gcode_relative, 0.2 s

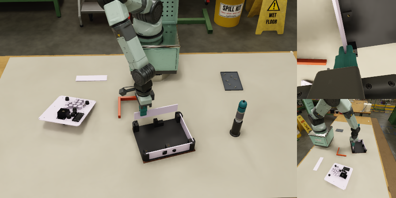R 419 -60 107, 0 -3 -100, 96 27 0, 3. Camera 1419 -57 1168, -71 2 -70, 2 100 0

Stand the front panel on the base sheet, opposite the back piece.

G91 G1 X-1.1 Y1.0 Z-4.1 A-0.1 B-0.5 C0.0 S0.0
